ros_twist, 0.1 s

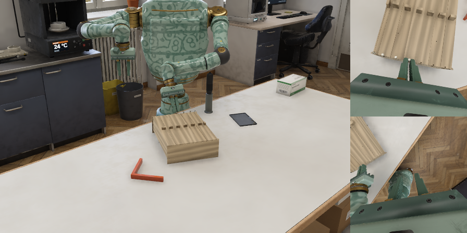R 473 -251 292, 0 0 -100, 0 -100 0, 32. L 499 0 107, 51 20 -84, 26 -96 -7, 6. Base. Camera 2195 -17 834, -91 1 -41, 1 100 0

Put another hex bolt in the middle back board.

right_twist: {linear: {x: 0.000, y: 0.000, z: 0.000}, angular: {x: 0.00, y: 0.00, z: 0.00}}
right_gripper: {position: 0.032}
left_twist: {linear: {x: 0.011, y: 0.004, z: -0.012}, angular: {x: 0.00, y: 0.00, z: 0.00}}
left_gripper: {position: 0.000}
cmd_vel: {linear: {x: 0.000, y: 0.000}, angular: {z: 0.00}}
